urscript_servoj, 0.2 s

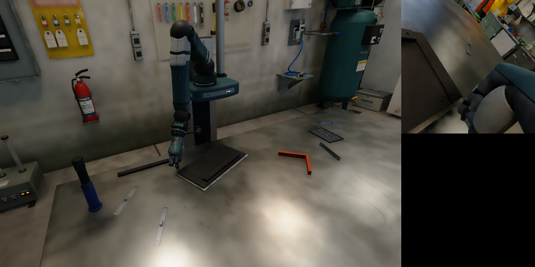R joints 43 50 123 -38 0, 442 -336 21, 10 -10 -99, 72 -68 14, 0, tips 21 44 80, 17 48 124, 6 44 74. Torso joints 645. Base. Camera 1212 -543 600, -81 35 -47, 42 91 -5
servoj([0.7509, 0.8718, 2.1425, -0.6598, -0.0003])
rq_move(255)
set_thumb([0.021, 0.044, 0.080])
set_index([0.017, 0.048, 0.124])
set_middle([0.006, 0.044, 0.074])
set_torso([0.645])
set_base([0.000, 0.000, 0.0000])

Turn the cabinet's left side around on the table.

servoj([0.7466, 0.8860, 2.1323, -0.6634, -0.0003])
set_thumb([0.021, 0.044, 0.081])
set_base([0.000, 0.000, -0.0005])
